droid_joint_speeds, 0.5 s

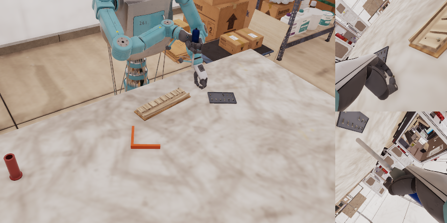R joints 75 14 -87 117 -18 -85 -7, 537 22 312, 93 -35 -4, 35 94 -2, 0, tips 37 64 103, 19 34 73, 5 33 72. L joints 22 27 -45 111 1 -77 51, 453 146 -4, -1 1 -100, -100 -1 1, 0, tips 17 -37 106, 19 -57 108, 6 -43 70. Torso joints 291. Base. Camera 1548 -922 1060, -61 47 -64, 57 82 6

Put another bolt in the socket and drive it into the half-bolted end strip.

[0.00, 0.00, 0.00, 0.00, 0.00, 0.00, 0.00, 1.00, 0.000, 0.000, 0.000, 0.000, 0.000, 0.000, 0.000, 0.000, 0.000, 0.02, 0.00, 0.02, 0.05, 0.02, -0.06, -0.02, 1.00, 0.000, 0.000, 0.000, 0.000, 0.000, 0.000, 0.000, 0.000, 0.002, 0.000, 0.000, 0.000, 0.000]
